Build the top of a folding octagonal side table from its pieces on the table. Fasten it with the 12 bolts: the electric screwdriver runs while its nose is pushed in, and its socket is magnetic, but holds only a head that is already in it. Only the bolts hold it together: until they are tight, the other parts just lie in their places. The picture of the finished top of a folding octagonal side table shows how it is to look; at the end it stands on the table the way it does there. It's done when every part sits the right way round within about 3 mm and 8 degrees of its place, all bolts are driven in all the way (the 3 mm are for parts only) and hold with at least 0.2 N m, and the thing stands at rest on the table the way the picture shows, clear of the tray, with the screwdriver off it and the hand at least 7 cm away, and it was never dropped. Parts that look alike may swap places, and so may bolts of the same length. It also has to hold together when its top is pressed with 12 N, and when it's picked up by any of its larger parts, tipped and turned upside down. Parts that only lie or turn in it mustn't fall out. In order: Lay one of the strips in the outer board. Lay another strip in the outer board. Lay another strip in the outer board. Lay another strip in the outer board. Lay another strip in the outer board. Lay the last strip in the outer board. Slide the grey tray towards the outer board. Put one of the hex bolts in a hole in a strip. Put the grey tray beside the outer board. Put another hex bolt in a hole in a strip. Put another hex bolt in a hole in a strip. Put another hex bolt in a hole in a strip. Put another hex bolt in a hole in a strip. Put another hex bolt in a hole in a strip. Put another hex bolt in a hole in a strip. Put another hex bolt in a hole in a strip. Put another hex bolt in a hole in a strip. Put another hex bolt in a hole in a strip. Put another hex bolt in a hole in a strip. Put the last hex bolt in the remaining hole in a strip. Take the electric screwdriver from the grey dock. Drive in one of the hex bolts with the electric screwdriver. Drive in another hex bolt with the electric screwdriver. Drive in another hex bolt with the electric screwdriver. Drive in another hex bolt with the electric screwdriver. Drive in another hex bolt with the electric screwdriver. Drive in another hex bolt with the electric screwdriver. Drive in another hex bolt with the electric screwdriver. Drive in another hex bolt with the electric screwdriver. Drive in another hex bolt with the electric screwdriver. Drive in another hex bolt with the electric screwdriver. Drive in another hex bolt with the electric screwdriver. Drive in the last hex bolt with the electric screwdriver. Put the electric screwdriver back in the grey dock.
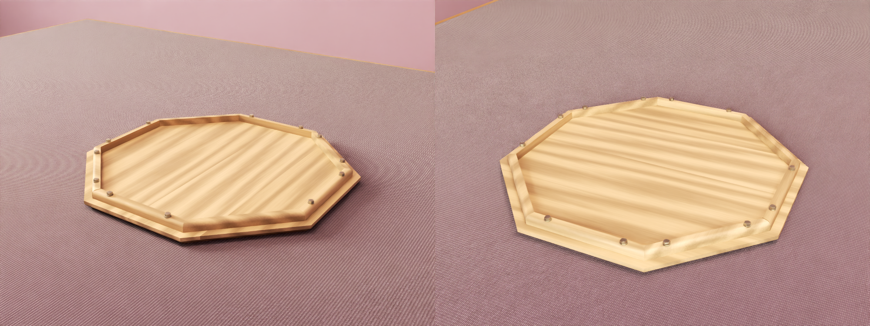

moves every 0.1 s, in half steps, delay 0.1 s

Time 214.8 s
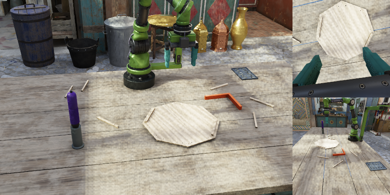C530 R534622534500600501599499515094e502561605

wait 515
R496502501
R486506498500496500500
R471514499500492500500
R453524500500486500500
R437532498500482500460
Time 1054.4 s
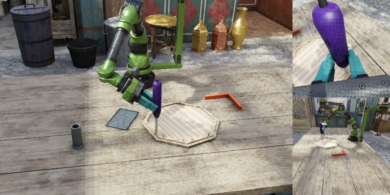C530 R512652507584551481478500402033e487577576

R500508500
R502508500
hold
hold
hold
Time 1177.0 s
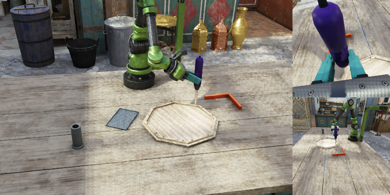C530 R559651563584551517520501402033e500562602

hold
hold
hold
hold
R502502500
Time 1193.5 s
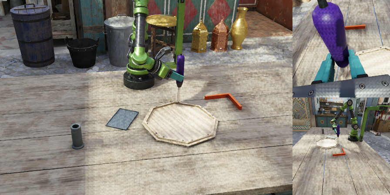C530 R539651569579551534539500408033e496562600

R500506500
R500508500
R500508500
R500508502
hold
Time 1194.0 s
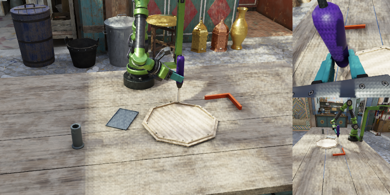C530 R539652569579551534539500408033e496563599

R500506500
hold
hold
hold
hold
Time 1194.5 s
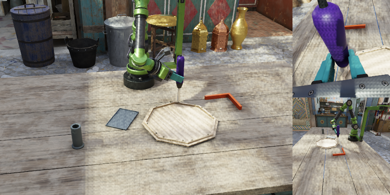C530 R539652569579551534539500408033e496563598

R500506500
hold
hold
hold
R500506500
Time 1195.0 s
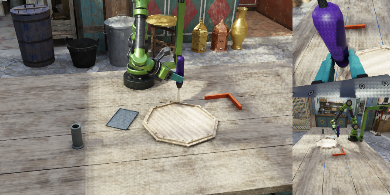C530 R539652569579551534539500408033e496563598

hold
R500506500500500502500
hold
R500506502
hold
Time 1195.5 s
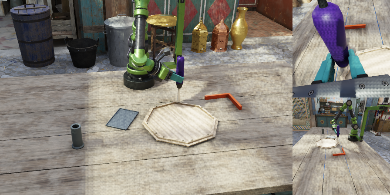C530 R539653569579551534540500408033e496563598

R500506502
hold
hold
R500506502
hold
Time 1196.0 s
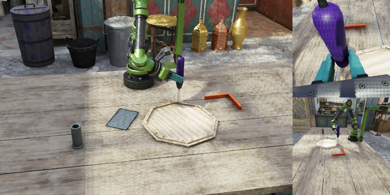C530 R539653569579551534539500408033e496563598

hold
hold
R500506502
hold
hold
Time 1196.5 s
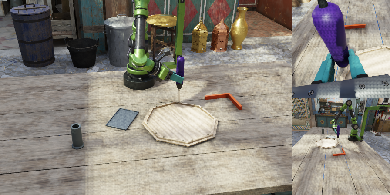C530 R539653569579551534539500408033e496563598

R500506502
hold
R500506502
hold
hold
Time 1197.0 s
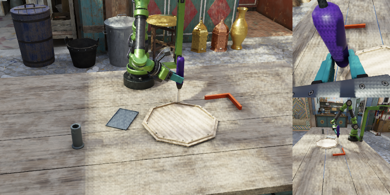C530 R539653569579551534539500408033e496563598

hold
R500506502
hold
hold
R500506502
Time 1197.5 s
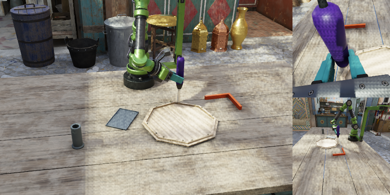C530 R539653569579551534539500408033e496563598

hold
hold
hold
R500506500
hold
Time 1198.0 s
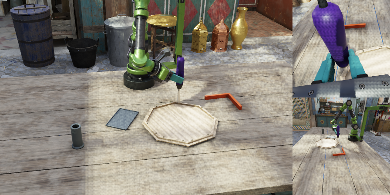C530 R539654569579551534539500408033e496563598

hold
hold
hold
hold
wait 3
R500502502
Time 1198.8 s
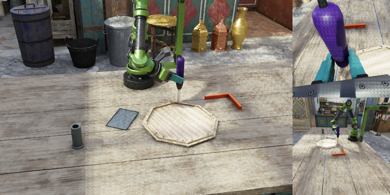C530 R539654569579551534540500408033e496563597

R498498502
R501496504499500504500
R505496503497500507500
R511500506494500513500
R518500511489500522500
